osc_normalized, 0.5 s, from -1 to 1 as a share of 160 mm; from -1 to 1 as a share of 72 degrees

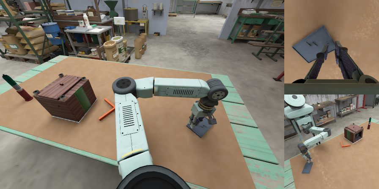R 622 -185 55, -1 0 -100, -36 93 0, 20. Base. Head 14 43. Camera 236 20 579, 71 18 -68, 24 -97 0

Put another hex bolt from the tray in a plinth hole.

[-0.017, -0.064, -0.136, 0.002, -0.007, -0.101, 0.66, 0.000, 0.000, 0.000, 0.000, 0.000]
